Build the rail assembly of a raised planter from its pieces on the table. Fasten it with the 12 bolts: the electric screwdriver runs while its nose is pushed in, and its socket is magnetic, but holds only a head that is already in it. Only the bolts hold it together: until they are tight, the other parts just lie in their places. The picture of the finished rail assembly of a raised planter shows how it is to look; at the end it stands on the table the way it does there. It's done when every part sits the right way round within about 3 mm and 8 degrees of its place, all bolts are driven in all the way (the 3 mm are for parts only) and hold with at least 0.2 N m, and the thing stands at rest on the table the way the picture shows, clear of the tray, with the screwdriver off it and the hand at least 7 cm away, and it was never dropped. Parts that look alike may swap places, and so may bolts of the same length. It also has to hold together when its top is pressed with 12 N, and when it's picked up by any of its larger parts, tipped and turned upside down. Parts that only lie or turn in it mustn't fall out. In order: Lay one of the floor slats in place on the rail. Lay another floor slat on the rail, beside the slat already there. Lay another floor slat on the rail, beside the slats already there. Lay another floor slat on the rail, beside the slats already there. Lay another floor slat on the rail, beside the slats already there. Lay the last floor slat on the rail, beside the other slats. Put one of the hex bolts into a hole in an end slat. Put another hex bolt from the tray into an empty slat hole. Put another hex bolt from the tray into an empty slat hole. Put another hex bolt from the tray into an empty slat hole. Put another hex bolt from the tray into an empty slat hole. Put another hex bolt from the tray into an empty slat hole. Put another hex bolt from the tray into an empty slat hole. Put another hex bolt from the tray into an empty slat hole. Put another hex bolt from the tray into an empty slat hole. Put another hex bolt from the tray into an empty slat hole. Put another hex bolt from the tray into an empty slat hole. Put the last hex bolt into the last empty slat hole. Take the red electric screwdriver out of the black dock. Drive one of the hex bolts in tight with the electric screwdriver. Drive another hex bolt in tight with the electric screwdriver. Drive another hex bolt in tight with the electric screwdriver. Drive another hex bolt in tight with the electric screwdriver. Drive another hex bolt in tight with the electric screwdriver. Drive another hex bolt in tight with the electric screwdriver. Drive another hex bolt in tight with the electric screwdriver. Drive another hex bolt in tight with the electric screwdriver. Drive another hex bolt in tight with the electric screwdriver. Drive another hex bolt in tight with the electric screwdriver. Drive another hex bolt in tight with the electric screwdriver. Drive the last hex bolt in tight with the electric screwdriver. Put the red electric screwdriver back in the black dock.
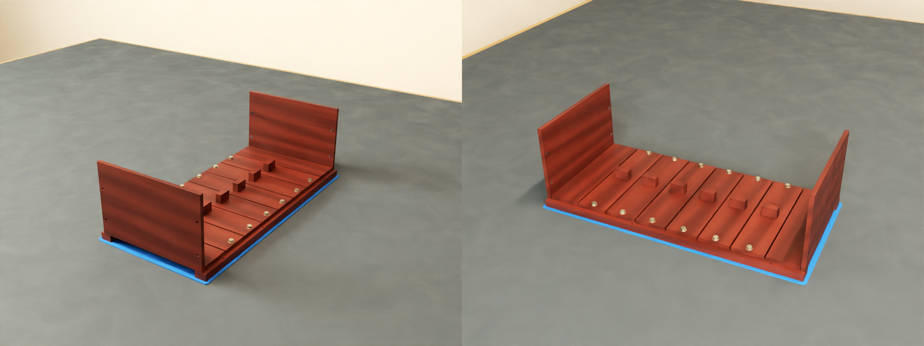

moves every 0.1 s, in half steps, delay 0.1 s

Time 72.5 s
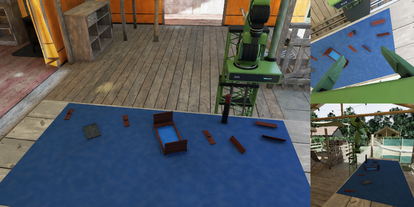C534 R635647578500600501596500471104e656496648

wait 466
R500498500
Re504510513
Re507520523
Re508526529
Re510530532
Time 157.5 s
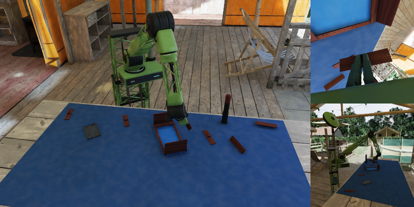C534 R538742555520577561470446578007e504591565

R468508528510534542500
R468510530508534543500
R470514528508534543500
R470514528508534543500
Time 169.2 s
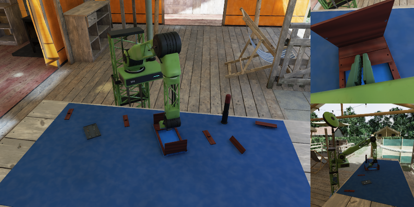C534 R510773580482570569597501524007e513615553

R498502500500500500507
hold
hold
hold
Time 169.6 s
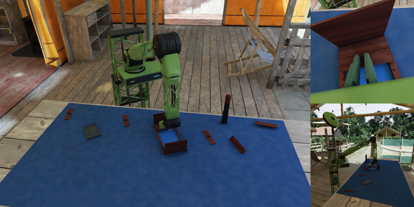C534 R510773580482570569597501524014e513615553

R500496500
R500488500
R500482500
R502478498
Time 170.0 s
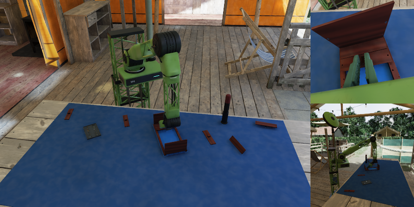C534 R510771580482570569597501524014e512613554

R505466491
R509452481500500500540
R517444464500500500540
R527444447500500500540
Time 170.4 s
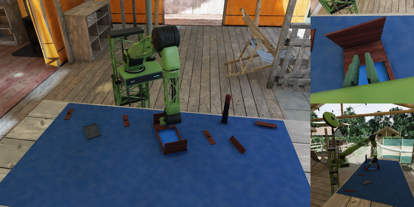C534 R512761576483570569597501524032e511605558

R537452432500500500526
R545464421
R546476417
R544488415
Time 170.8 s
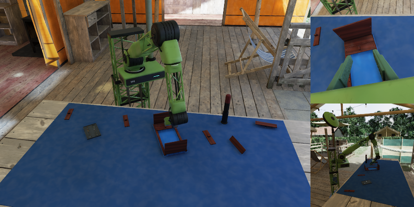C534 R521753559482570569597501524058e511603559

R544494415
R541496419
R531498438
R520500458
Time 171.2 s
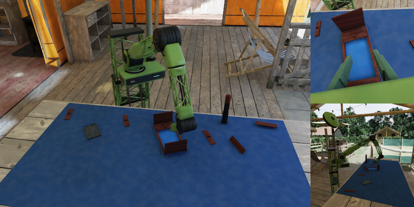C534 R529751542482570569597501524058e513609556

R511502479
hold
hold
R500500500
hold
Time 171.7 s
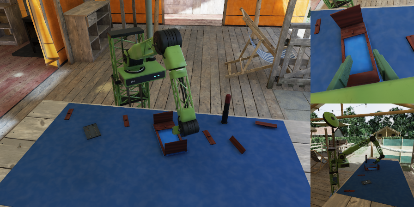C534 R530751540482570569597501524058e514611555

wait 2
B502503503
B507510510
B513519520
B520528530
B526536538
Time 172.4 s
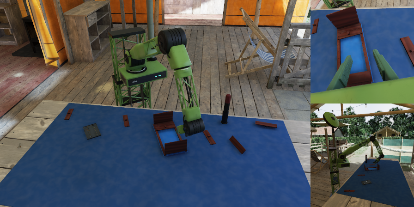C534 R548751544479570568596501529058e531611558

B532542544
B537545550
B541547554
B545547556
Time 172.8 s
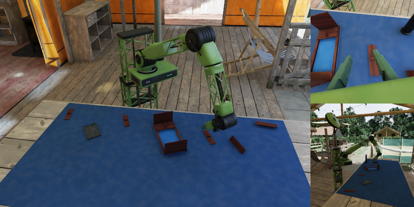C534 R589752554470570565591501541058e577611567

B548545556
B548542554
B546538552
B544533547
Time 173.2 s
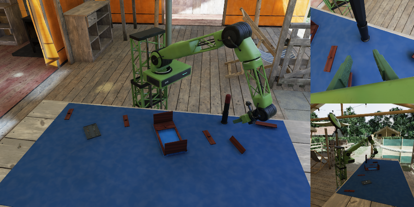C534 R641752571460570559583501556058e625611581

B539527541
B532521533
B524514525
B515508516
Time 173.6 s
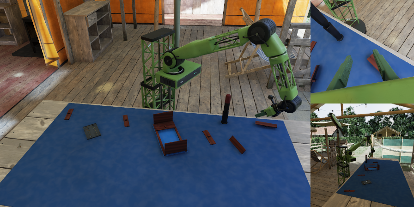C534 R674752585453570553576501565058e654611592

B506503507
hold
hold
hold
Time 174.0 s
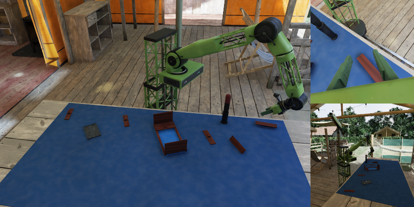C534 R679751587452570553575501566058e657611593

hold
hold
hold
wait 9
R500498500498498498500
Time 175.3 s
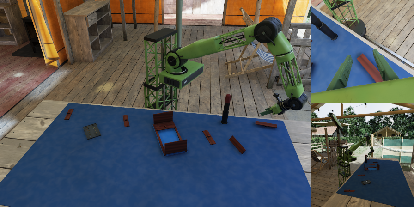C534 R679752587452570553575501567058e657611593

R502496498495494495500
R503498494487488488500
R505504491482484481500
R508508487477478475500
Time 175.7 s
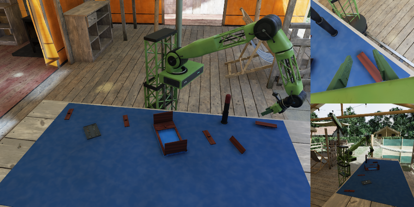C534 R680751586455578543569500572058e656606597

R511514481472472468500
R515518480471468462500
R517522480473468460500
R517526482477470461500
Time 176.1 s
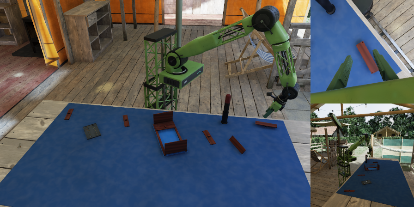C534 R683756582474595515549500587058e653595604

R517526482481472461500
R514524484484476466500
R512526487488482472500
R507526491493488481500
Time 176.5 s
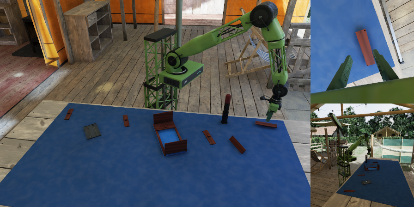C534 R685761579494600503535500594058e651592604

R503520496495492489500
R500512498497496494500
hold
hold
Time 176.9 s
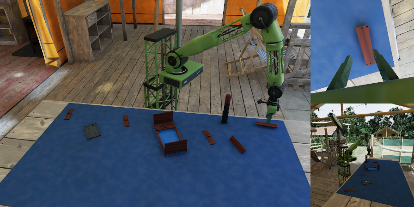C534 R686764579499600500531500595058e651594603

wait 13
R500502500
R500512502
R500522502
R500528500
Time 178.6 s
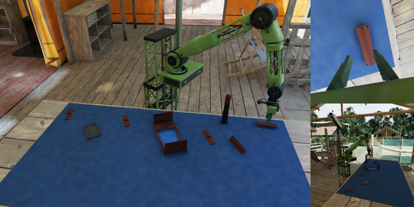C534 R686766579499600500532500595058e652596602

R500530500
R500528500
R500524500
R500516500
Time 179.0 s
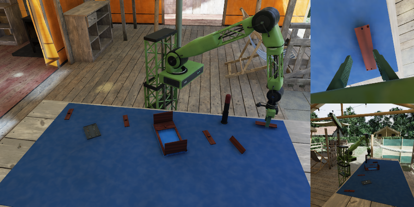C534 R686772579499600500532500595058e655600600

R500510500
R500506500
R500504502
R501504504
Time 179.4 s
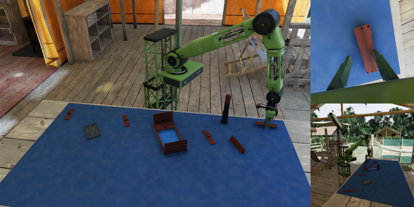C534 R686774579499600500532500595058e656602600

R501506508
R503508508
R503508508
R503510506
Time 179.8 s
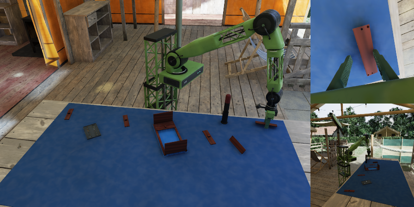C534 R686775581499600500531500595058e657603600

R503508506
R511504510
R520500513
R532498514
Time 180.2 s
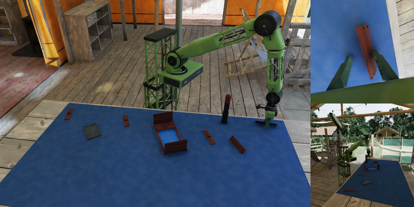C534 R689776583499600500532500595058e659604602

R534498517
R528500520
R520500519500502500460
R509500509500502500460
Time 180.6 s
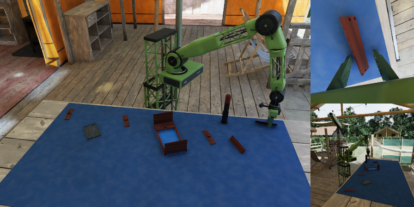C534 R694776586499600500532500595058e662604606

R502500502500500500460
R500500500502498500462
hold
R500500500500500500500
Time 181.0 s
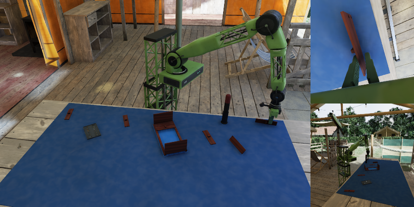C534 R695776587499600501532500595005e662605607

hold
hold
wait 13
R500500500500500500514
hold
